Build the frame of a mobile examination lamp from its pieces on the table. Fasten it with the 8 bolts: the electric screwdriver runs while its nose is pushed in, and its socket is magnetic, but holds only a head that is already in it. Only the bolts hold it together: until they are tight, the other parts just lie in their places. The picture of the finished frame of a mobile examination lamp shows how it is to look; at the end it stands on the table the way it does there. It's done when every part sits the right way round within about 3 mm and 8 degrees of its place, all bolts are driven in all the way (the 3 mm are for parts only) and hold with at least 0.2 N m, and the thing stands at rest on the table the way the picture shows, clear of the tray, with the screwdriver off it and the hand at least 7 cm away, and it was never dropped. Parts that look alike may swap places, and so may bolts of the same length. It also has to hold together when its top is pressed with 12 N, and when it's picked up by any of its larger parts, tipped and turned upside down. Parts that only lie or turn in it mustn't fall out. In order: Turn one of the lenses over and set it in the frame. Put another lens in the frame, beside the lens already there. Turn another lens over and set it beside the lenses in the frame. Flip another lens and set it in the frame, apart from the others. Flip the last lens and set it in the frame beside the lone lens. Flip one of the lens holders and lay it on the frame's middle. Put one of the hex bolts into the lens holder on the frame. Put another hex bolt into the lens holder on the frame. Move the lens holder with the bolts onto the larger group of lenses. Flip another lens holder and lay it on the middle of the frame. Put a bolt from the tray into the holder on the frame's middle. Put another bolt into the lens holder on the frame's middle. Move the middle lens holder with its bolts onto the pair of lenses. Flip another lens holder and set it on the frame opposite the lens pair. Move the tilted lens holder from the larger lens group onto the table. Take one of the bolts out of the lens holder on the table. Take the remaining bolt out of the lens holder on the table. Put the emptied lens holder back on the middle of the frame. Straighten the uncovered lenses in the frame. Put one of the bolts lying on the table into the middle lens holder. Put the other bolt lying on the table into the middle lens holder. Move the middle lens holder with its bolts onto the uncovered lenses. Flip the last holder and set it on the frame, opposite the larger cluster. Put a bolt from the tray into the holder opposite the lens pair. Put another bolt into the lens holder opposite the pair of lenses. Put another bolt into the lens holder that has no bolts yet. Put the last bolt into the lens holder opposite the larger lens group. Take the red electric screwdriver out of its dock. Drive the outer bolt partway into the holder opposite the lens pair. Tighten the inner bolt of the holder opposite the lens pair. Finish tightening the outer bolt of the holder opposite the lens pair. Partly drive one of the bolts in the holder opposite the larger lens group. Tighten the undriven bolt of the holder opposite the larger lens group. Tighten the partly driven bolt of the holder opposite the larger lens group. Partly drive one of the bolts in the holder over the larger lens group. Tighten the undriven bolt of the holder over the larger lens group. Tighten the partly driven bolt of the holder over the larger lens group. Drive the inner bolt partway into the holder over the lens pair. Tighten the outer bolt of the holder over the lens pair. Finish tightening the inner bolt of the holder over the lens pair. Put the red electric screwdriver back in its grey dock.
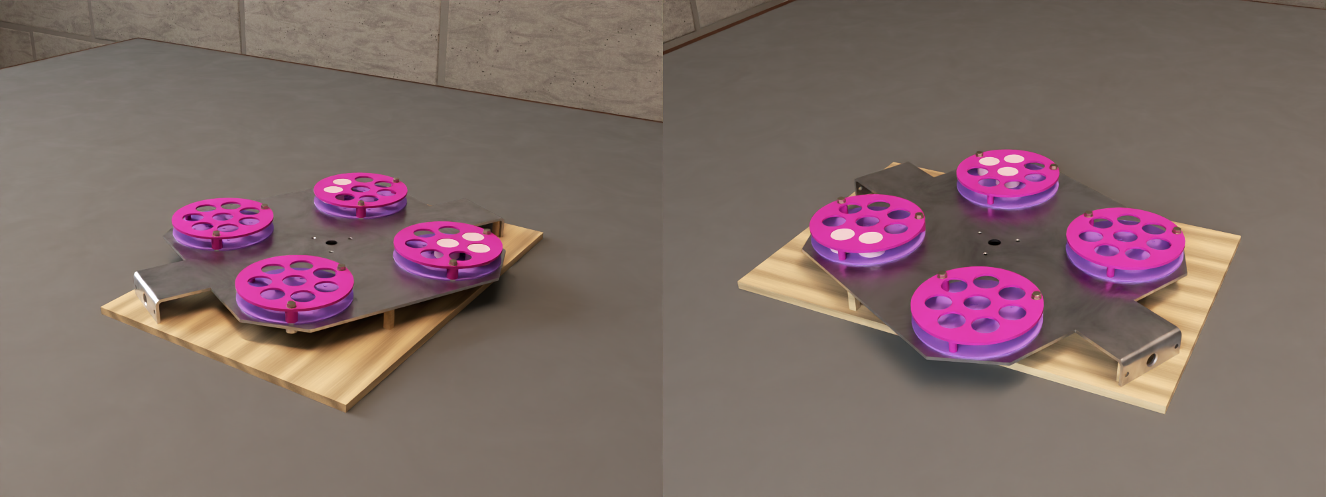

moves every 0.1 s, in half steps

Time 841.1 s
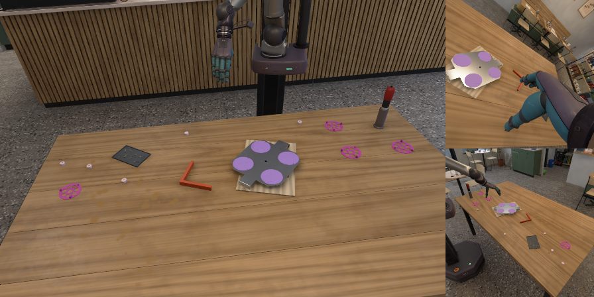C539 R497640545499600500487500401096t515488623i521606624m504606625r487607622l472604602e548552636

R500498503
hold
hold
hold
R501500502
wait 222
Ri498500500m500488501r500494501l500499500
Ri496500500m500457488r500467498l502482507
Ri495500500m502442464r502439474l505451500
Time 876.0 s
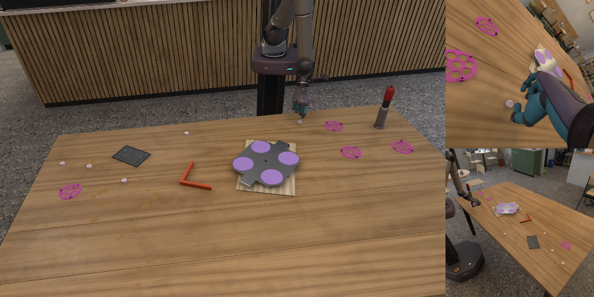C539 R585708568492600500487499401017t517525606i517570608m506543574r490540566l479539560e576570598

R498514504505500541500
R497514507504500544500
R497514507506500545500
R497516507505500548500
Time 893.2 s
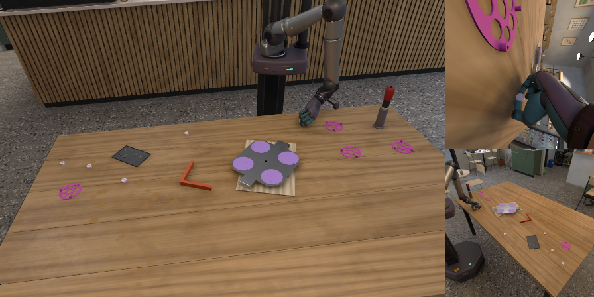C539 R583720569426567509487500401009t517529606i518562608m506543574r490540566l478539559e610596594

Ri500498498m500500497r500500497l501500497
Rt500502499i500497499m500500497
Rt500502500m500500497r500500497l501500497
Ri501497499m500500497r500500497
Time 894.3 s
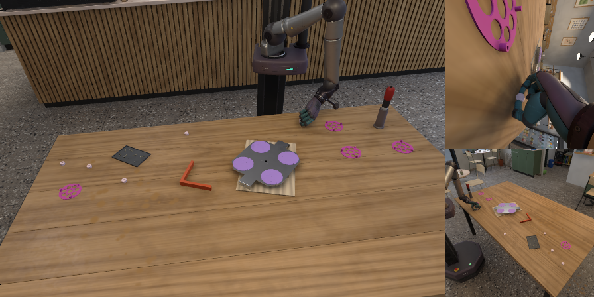C539 R583720569426567509487500401007t518531607i518562608m506544566r490541560l479541554e610596594

R498496501498500494500
R498492501498500484500
R498490501497500475500
R497490502496500464500e470454510
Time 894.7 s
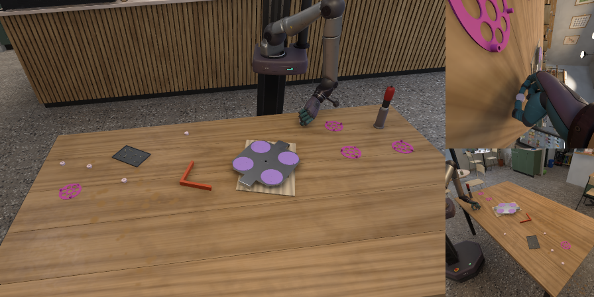C539 R583719569430571509487499401007t518531607i518562608m506544566r490541560l479541554e608593595

R497492502494500457500
R497494502493500453500
R497496502495500452500
R495496504494502450500
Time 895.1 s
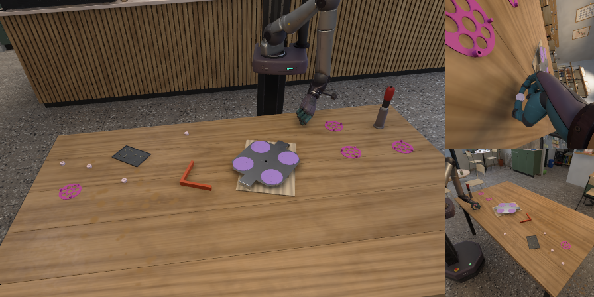C539 R584719569449586505487499401007t518531607i518562608m506544566r490541560l479541554e602586596

R495498504495500449500
R495498504495500449500
R495498504495500449500
R496498505494500450500
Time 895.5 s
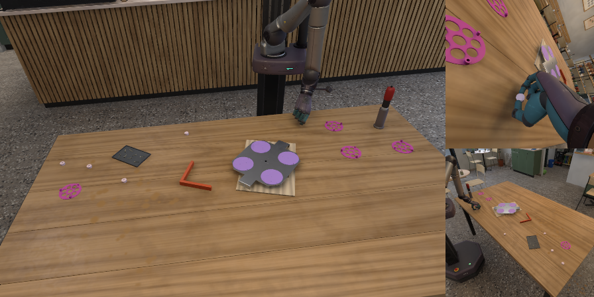C539 R584720569477597502487499401007t518531607i518561608m506544566r490541560l479541554e594581594

R498498504494500450500
R497500502494500450500
R498500501495500449500
R497500502494500447500
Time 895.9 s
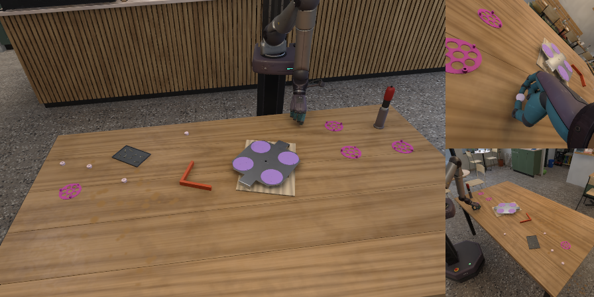C539 R585720569503600499487499401007t518531607i518561608m506544566r490541560l479541554e579582587

R498500504494500447500
R498502504494500447500
R500502503494500447500
R500504503492500449500
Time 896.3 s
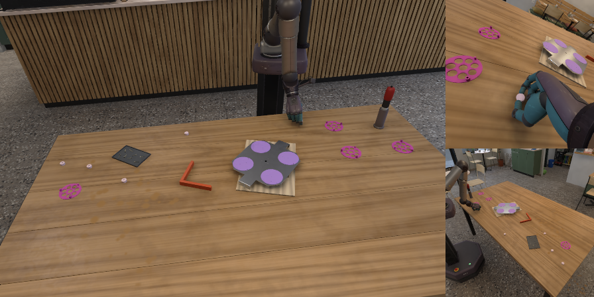C539 R586720569530595496487500401007t518531607i518561608m506544566r490541560l479541554e560587579

R498504501494500450500
R498506501494500455500
R498508501495500462500
R500508503496500471500
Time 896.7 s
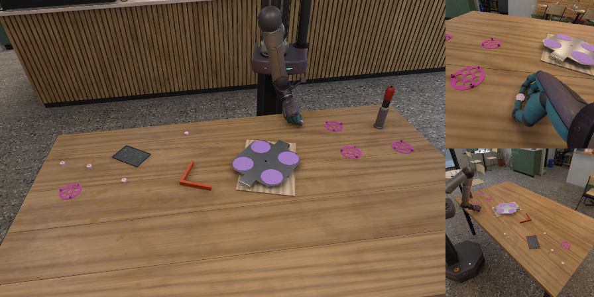C539 R586721569549587493486500401007t518531607i518561608m506544566r490541560l479541554e542597575

R500506503496500481500
R500504503
R498502501498500494500
R498502501500500497500
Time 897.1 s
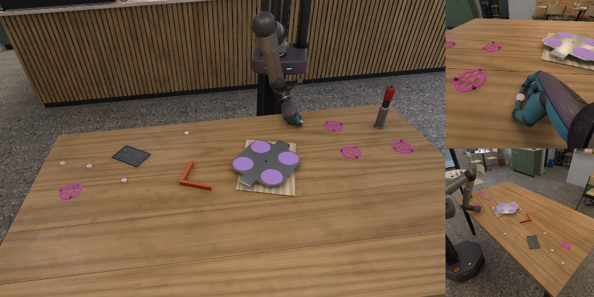C539 R587722569556582492486499401007t518531607i518561608m506544566r490541560l479541554e536602574

R498500501
hold
hold
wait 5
Ri500498499
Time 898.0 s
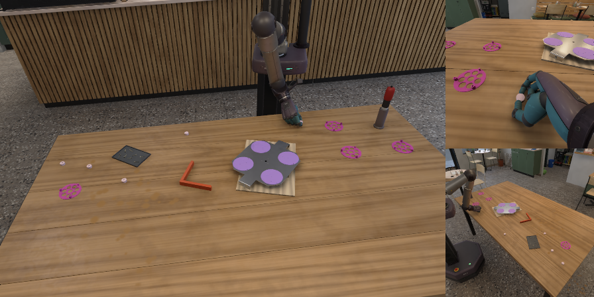C539 R587722569556582492486500401007t518531607i518561608m506544566r490541559l479541554e536601574

Rt500501500i500499500
Rt500498500i500502500
Rt500495501i500504500
Rt499493501i499508500m500500501r500500501l500500501
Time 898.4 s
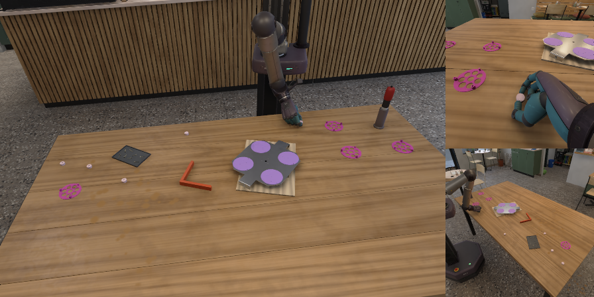C539 R587722569556582492486500401011t518528607i518564608m506544566r490541559l479541554e536601574

Rt499495500i499506499m500499504r500499503l500499502
Rt499496500m500499505r500499506l499500504
Rt499498499m500500505r500500506l500500504
Rm500500504r499500505l500499504
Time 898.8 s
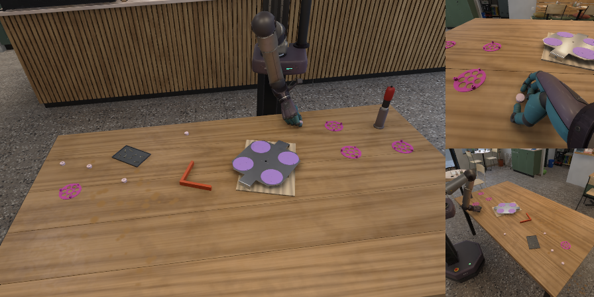C539 R587722569556582492486500401019t517523607i517570607m506543572r490540565l478540557e536601574

Rt500500499r499500504l500499504
Rt500501500l500499504
Rr500501501l501499503
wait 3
Rr500500499l500500499
hold
Rr500500498
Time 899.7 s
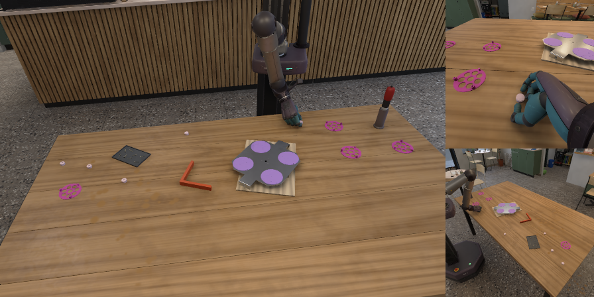C539 R587722569556582492486499401018t517524606i517570607m506543574r490540567l479538561e536601574

hold
hold
Rr501500499l500500499
hold
Rr500500499l500501499
hold
Rr500500499
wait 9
Rr499500500
hold
hold
hold
hold
Rr501500500l500499500
hold
hold
hold
hold
hold
Rr499500501l500501500
hold
hold
hold
hold
hold
Rr501500500
hold
hold
Rr500500499
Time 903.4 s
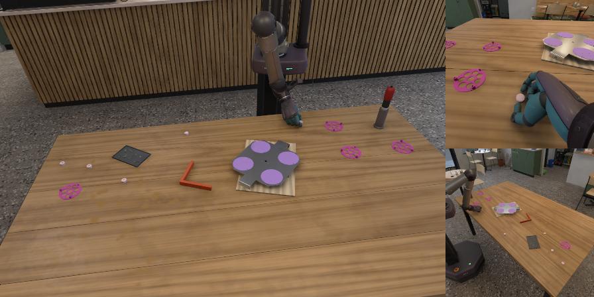C539 R587722569556582492486499401018t517524606i517570607m506543574r490540567l479539560e536601574

Rl501499500
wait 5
Rl500501500
hold
Rl499501500
R500500503500500503500
R500500503500500507500
R501500502502500516500
R501498502503500525500l500499500
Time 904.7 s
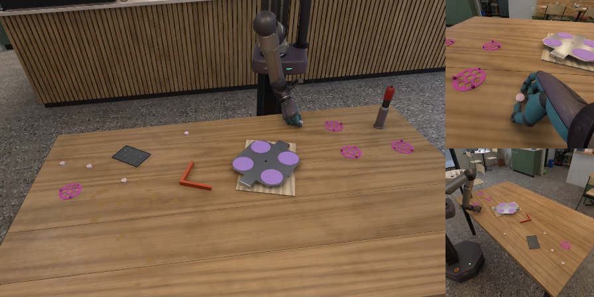C539 R586722569553584492486499401018t517524606i517570607m506543574r490540566l478540559e538600574

R501498502505500534500
R501498502505500541500
R501496502504500544500
R501496502506500545500
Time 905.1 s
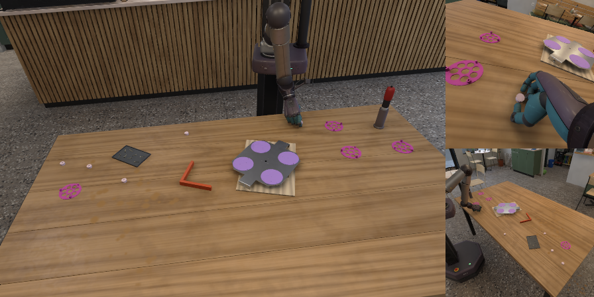C539 R586722569536593495487499401018t517524606i517570607m506543574r490540566l478539559e552593576

R501498502506500545500t499500500
R501498502506500545500
R501498502505500541500
R501498502504500536500
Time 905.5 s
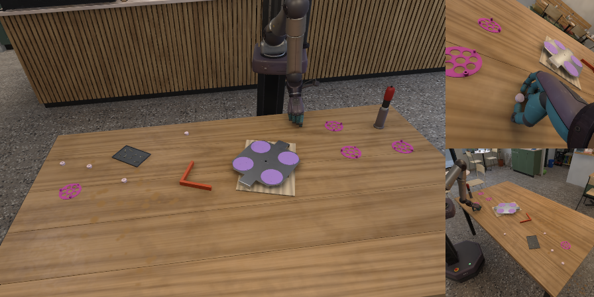C539 R585722569513599498487500401017t517524606i517570607m506543574r490540566l478539559e570586581

R501498502503500528500
R500500500501500519500
hold
R498502501
